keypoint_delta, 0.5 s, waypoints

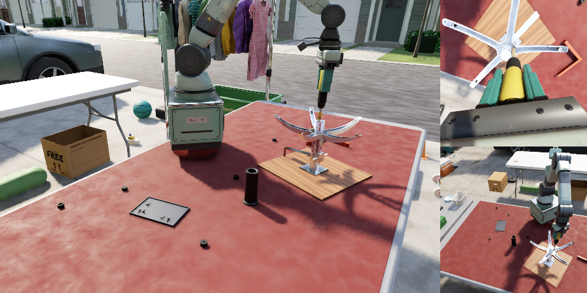R 356 237 1071, 0 100 -2, -2 2 100, 34. Camera 548, 0 40 92, 100 -1 0

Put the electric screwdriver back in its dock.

R496444499498500535499499466
